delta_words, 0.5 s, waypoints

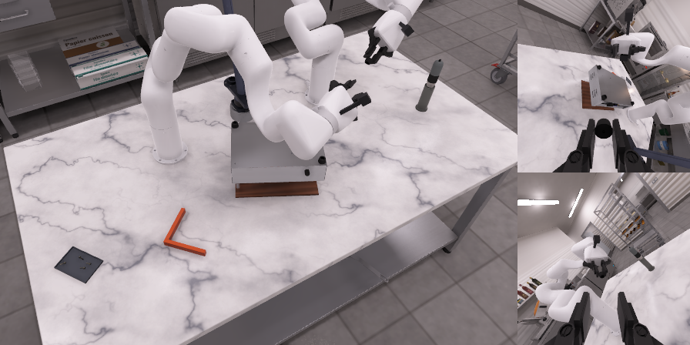R 268 711 936, 59 -3 81, 56 74 -38, 36. L 374 726 1156, -56 44 -70, -70 -70 13, 22. Camera 1049, 0 75 66, 100 0 0

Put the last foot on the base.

R right 0 tipaway 0 L left 36 up 26 near 103 tipnear 13 ccw 1 tipleft 9 close 22
